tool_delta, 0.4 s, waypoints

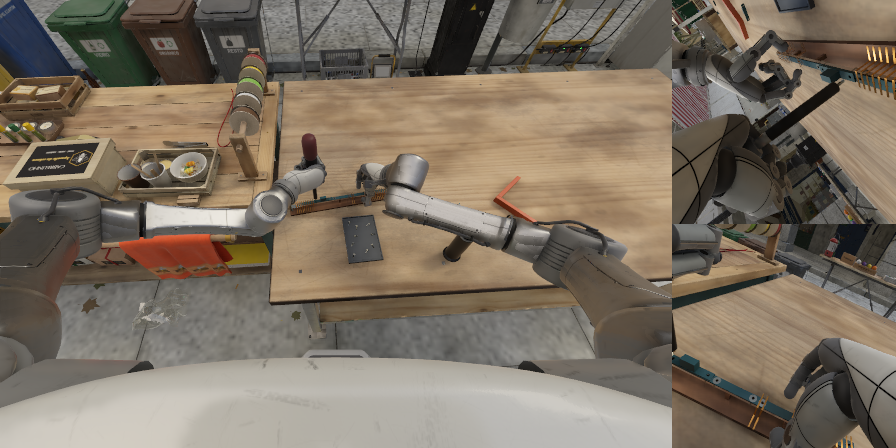R 75 656 512, -26 97 -6, -21 0 98, 21, tips 15 25 122, 17 77 124, 7 47 80, -11 43 71. L -81 536 547, -17 10 98, -98 -11 -16, 0, tips 23 -67 114, 22 -45 68, 6 -43 69, -11 -39 64. Base. Head 0 58. Camera 683, 0 85 53, 100 0 0

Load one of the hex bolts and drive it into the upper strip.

R500500500500500500499t500500500i500499500m500500500r500500499 L505500500500501500500t501497498i499499496m500492496r499493493 B500500500
